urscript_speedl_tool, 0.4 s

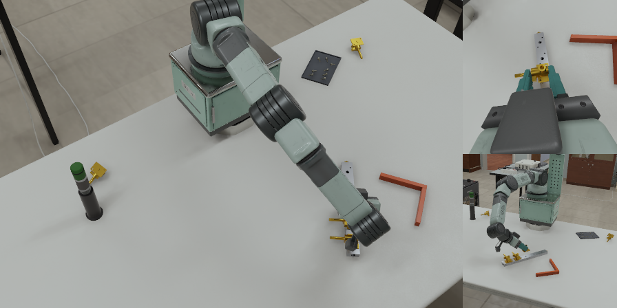R 318 1194 784, 5 64 77, 100 0 -7, 35. Camera 1276, 0 79 61, 100 0 0

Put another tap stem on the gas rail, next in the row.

speedl(in_tool([-0.010, 0.001, 0.007, -0.01, 0.00, 0.00]), a=5)
rq_move(254)
